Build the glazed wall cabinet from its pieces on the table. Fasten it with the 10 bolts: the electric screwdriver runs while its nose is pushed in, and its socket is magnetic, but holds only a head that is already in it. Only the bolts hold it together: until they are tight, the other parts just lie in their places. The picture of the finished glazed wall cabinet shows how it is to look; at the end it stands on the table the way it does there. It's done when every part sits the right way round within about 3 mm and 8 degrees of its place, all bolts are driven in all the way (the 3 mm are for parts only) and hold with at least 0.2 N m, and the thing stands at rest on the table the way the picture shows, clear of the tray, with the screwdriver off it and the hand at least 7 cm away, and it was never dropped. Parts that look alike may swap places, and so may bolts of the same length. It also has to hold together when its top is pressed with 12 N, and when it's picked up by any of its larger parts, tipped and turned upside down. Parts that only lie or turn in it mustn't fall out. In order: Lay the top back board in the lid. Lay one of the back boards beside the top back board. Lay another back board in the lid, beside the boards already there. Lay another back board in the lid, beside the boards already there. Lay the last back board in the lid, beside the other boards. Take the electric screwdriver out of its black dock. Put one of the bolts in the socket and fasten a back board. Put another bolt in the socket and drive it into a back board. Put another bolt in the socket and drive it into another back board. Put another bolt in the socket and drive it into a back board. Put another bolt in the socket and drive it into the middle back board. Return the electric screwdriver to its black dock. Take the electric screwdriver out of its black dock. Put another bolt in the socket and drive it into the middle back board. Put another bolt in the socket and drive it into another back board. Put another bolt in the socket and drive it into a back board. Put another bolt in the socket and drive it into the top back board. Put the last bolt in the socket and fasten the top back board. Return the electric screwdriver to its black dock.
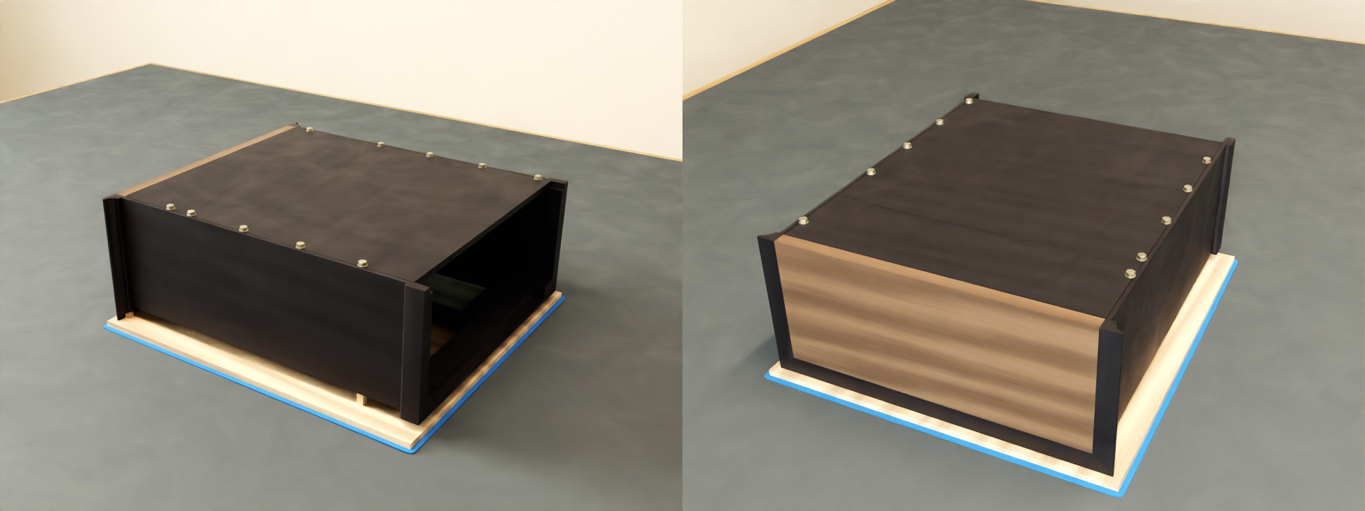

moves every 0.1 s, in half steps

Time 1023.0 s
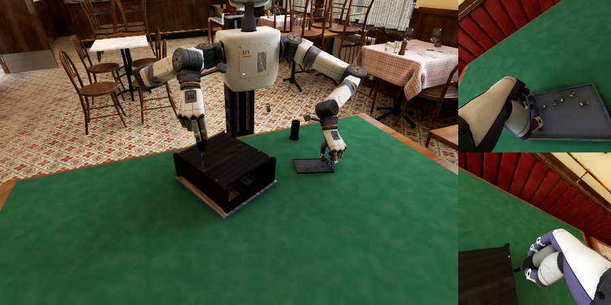C533 R475599431507600503504502400025t514524624i524561625m506565626r490543556l478542551e417578512 L593663475486599495467500594001t518465606i518441608m506457574r490460566l479461560e643606567

hold
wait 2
Rt503525492
hold
R502498501
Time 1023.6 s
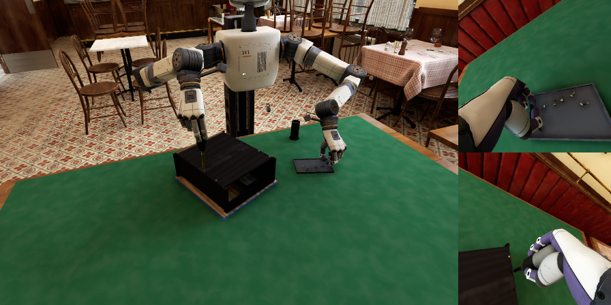C533 R475599431507600503504502400025t515524624i524561625m506565626r490543556l478542551e417578512 L593663475486599495467500594001t518465606i518441608m506457574r490460566l479461560e643606567

R503502503
R507504504t501525492
R509506505
R507506504
